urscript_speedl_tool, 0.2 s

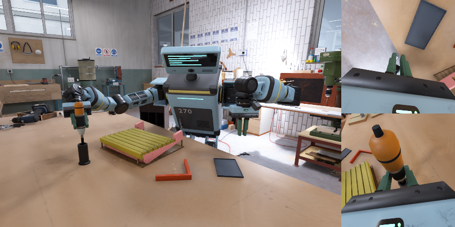R -374 221 776, 43 56 -71, -86 0 -52, 34. L 311 268 808, 0 100 -1, -100 0 3, 11. Base. Camera 1153, 0 22 98, 100 0 0

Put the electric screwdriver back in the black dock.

speedl(in_tool([-0.098, -0.005, 0.056, 0.00, 0.00, 0.00]), a=5) # right
rq_move(255) # right
speedl(in_tool([0.000, 0.000, 0.000, 0.00, 0.00, 0.00]), a=5) # left
rq_move(228) # left
set_base([0.000, 0.000, 0.00])
